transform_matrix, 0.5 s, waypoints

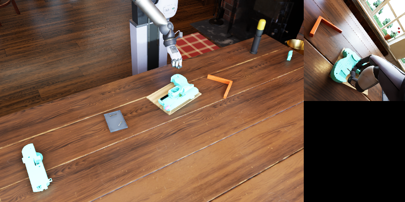R 490 -196 94, 0 -1 -100, 100 -9 0, 0, tips 15 35 90, 17 45 91, 5 38 53, -8 36 47. Base. Camera 1406 -883 884, -64 38 -67, 51 86 1
matrix: 0.089 0.996 0.002 0.490 0.996 -0.089 -0.006 -0.196 -0.006 0.003 -1.000 0.094; gripper: 0.000; thumb: 0.015 0.035 0.090; index: 0.017 0.045 0.091; middle: 0.005 0.038 0.053; ring: -0.008 0.036 0.047
base: 0.000 0.000 0.000

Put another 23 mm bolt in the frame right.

matrix: -0.228 0.968 0.109 0.509 0.873 0.253 -0.418 -0.199 -0.432 -0.001 -0.902 0.105; thumb: 0.016 0.038 0.088; index: 0.017 0.042 0.089; middle: 0.005 0.038 0.054; ring: -0.008 0.036 0.048
